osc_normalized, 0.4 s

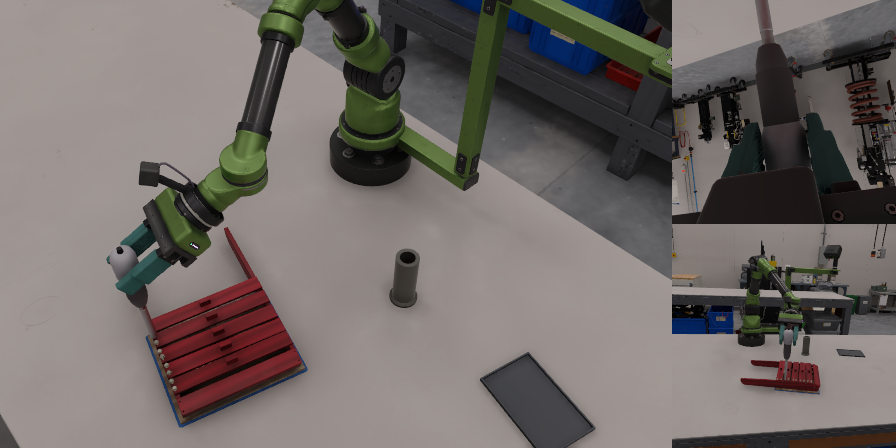R 583 113 210, 83 -22 -51, 25 97 -1, 39. Camera 744 731 910, -45 -51 -73, -75 67 0

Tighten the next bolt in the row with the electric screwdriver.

[-0.004, -0.006, 0.022, 0.005, -0.002, 0.132, 0.98]
